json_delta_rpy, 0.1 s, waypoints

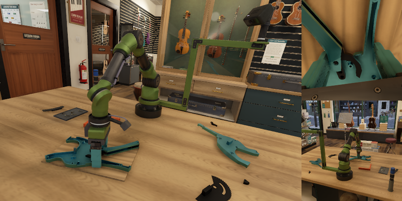R 486 18 21, 1 0 -100, 91 41 0, 77. Camera 854 318 388, -89 -32 -31, -37 93 9

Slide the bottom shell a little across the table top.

{"arm": {"position": {"x": -5.5, "y": 13.9, "z": 0.0}, "rotation": {"roll": 0.4, "pitch": 0.2, "yaw": -5.8}, "grip": 0.71}}
